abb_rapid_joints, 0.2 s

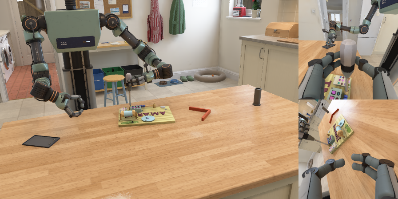R joints 15 -2 84 53 -96 57, 499 -29 106, -1 82 -57, 65 -43 -63, 14, tips 0 -16 130, 12 15 131, -12 15 131. L joints -4 44 87 124 -95 -7, 378 262 192, -8 -98 -16, -100 8 0, 27, tips 0 22 144, 12 -23 146, -12 -22 146. Torso joints 731. Base. Camera 1845 -94 617, -89 29 -34, 32 95 -4
T_ROB_R: MoveAbsJ [15.2,-2.4,84.3,53.2,-95.7,57.1], vmax, fine, tool0;
T_ROB_R: g_MoveTo 13.5;
T_ROB_R: Set_thumb [0.0,-15.8,129.7];
T_ROB_R: Set_index [11.5,14.6,131.0];
T_ROB_R: Set_middle [-11.5,15.0,130.6];
T_ROB_L: MoveAbsJ [-4.3,43.9,87.3,123.9,-95.1,-7.5], vmax, fine, tool0;
T_ROB_L: g_MoveTo 27.3;
T_ROB_L: Set_thumb [0.0,21.8,144.4];
T_ROB_L: Set_index [11.5,-22.7,146.5];
T_ROB_L: Set_middle [-11.5,-22.5,146.3];
Set_torso [730.8];
Set_base [0.0,0.0,0.0];

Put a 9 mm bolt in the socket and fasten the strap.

T_ROB_R: MoveAbsJ [15.2,-2.4,84.1,53.2,-95.7,57.1], vmax, fine, tool0;
T_ROB_R: Set_thumb [0.0,-15.7,130.2];
T_ROB_R: Set_index [11.5,14.5,130.9];
T_ROB_R: Set_middle [-11.5,14.5,131.1];
T_ROB_L: MoveAbsJ [-4.9,44.5,87.9,124.7,-93.9,-7.4], vmax, fine, tool0;
T_ROB_L: g_MoveTo 12.5;
T_ROB_L: Set_thumb [0.0,-9.0,128.4];
T_ROB_L: Set_index [11.5,3.5,136.3];
T_ROB_L: Set_middle [-11.5,2.3,136.9];
